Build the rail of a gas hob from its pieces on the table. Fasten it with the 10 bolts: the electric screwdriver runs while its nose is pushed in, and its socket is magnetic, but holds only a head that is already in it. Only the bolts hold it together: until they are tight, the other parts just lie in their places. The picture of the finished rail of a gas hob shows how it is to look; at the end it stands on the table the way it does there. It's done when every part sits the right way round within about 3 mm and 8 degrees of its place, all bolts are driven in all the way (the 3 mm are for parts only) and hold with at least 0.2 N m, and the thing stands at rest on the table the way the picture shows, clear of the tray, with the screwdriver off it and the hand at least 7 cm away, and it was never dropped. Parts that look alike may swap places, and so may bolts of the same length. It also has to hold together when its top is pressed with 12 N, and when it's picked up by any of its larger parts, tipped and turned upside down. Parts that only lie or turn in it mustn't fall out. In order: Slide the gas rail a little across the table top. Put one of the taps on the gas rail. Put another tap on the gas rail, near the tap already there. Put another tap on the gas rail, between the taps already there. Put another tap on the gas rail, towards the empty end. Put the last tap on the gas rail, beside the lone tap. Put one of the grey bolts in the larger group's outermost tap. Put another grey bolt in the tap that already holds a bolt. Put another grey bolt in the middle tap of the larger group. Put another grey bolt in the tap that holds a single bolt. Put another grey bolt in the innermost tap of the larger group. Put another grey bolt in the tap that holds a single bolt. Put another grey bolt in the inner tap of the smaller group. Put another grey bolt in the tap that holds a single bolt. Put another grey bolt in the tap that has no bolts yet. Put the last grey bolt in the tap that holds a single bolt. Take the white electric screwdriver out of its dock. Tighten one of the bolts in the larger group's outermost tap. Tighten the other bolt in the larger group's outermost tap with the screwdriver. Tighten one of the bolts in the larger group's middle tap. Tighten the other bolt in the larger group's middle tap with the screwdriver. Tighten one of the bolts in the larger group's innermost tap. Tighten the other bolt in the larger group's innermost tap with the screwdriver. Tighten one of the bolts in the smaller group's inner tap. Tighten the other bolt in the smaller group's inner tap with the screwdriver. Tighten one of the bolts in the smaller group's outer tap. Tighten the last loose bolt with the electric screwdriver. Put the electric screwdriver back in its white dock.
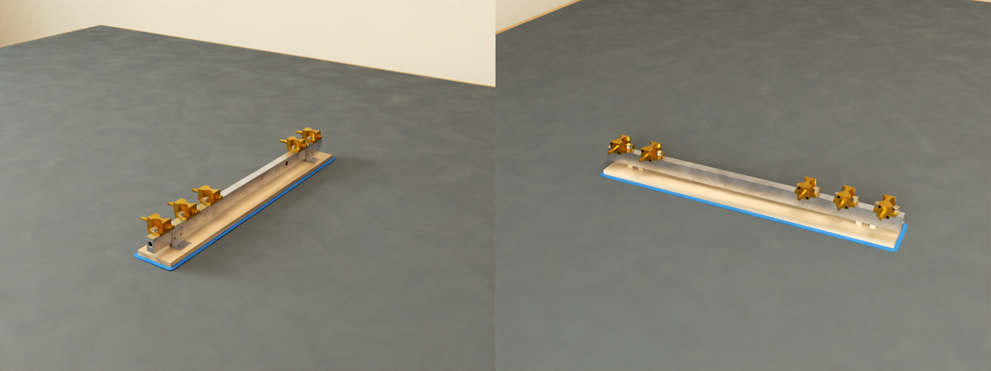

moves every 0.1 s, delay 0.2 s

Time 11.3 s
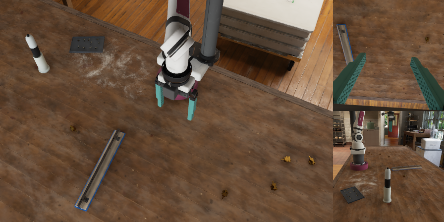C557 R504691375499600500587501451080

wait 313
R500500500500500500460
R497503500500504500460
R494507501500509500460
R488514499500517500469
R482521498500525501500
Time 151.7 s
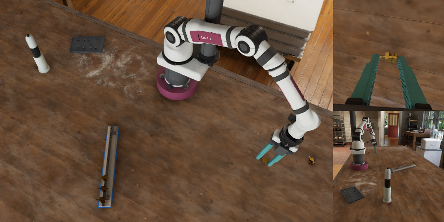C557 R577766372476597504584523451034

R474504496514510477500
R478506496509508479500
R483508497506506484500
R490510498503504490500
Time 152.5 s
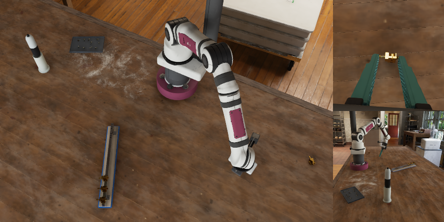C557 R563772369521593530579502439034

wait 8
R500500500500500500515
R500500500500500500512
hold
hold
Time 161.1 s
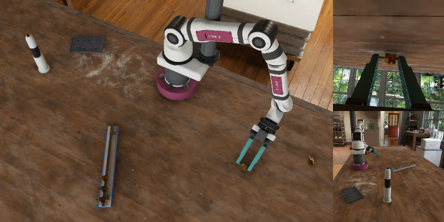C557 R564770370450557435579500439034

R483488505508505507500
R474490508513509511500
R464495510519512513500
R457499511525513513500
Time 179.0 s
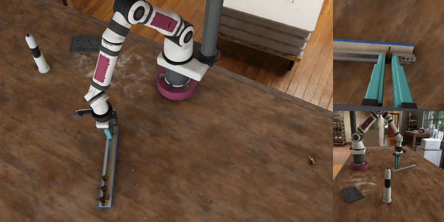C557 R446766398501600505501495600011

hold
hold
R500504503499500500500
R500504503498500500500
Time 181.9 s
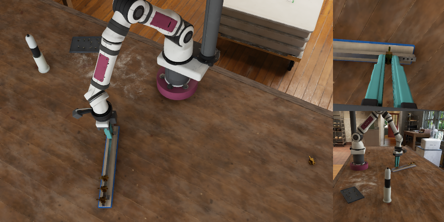C557 R446766398501600504501496600011

hold
R502503502
hold
R502503502499500500500
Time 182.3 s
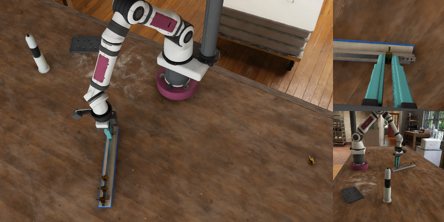C557 R446766398501600505501495600011

R502502502497500501500
R502502501
R501502500499500500500
R500502499
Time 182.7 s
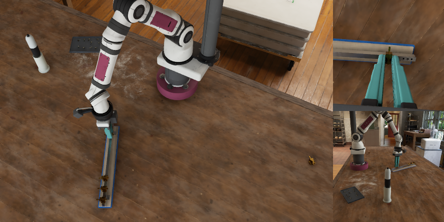C557 R446766398499600501501499600011

hold
hold
hold
hold
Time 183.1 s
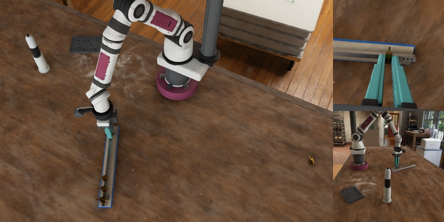C557 R446766398500600501501499600011

hold
hold
hold
hold
hold
R500503499
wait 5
R500502499500500499514
R500502499500500499507
R500501499
hold
R500499500
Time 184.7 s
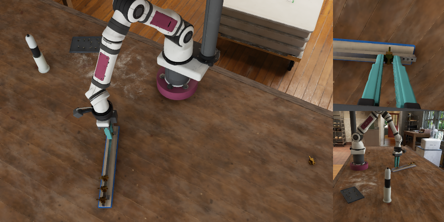C557 R446766398500600501501499600018

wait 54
R500498500
R501495500
R504490500500499500500
R509486500500498500507
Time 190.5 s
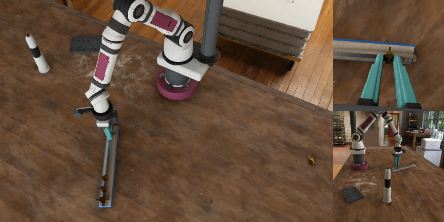C557 R446765398500600501501499600018

R517486498500495501500
R527490496500492501500
R536496495500489500500
R543500495500487500500
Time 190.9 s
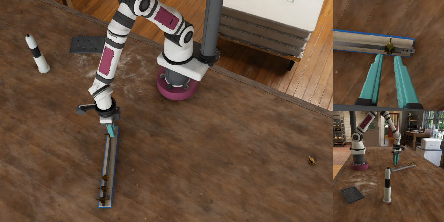C557 R452760398499600501495499600025

R547502495499485500500
R548503495499485500500
R549502494499486500500
R549500493499486500500
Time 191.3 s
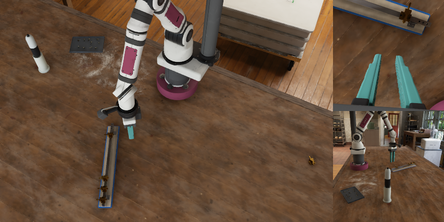C557 R471760395497600500475500597025

R549500493500485499500
R549500492500485499500
R548500492499486499500
R548501493499486499500
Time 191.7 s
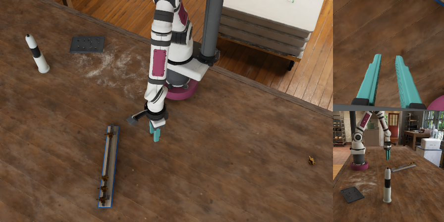C557 R492760392495600499455499589025

R549502494499485499500
R550502494499485499500
R549503494499486499500
R549504494499486499500
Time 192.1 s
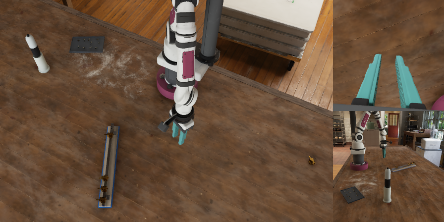C557 R513760389494600496436499577025

R548503494499486499500
R548502494499486499500
R550501494499486499500
R551500494499485499500
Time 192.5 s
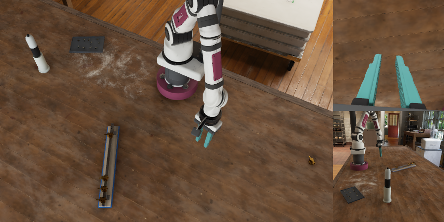C557 R536761386493600493420499560025

R550501493500485498500
R548502492500486498500
R547503493499486499500
R547503494498486499500
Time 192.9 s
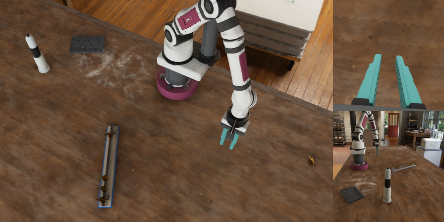C557 R555761384495599491410499544025

R549501494498486499500
R550501494499486499500
R549502494499486499500
R549503494498486498500
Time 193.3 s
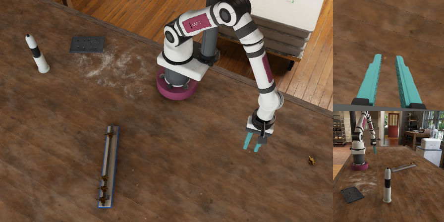C557 R576762381496599488403499524025

R549503493498486498500
R549502492499486499500
R550502493499486499500
R550502494498486498500
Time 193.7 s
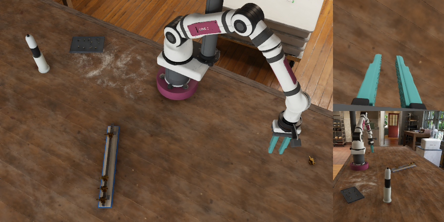C557 R597763379499599486400499503025

R547503493498487498500
R541505493498488498500
R532508495499490498500
R522510496499493498500
